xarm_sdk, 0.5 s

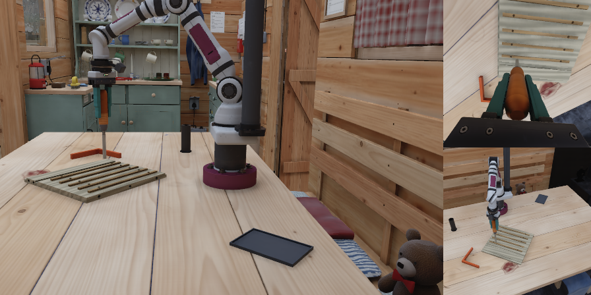R 405 -143 955, 1 1 -100, 67 74 1, 30. Camera 188 1221 1149, -13 -97 -22, -99 12 2
arm.set_servo_cartesian([405.3, -143.3, 955.2, 179.4, 0.1, 138.1])
arm.set_gripper_position(315)

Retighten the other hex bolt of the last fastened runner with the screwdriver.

arm.set_servo_cartesian([392.4, -160.5, 954.4, 180.1, 0.0, 138.1])
arm.set_gripper_position(6)
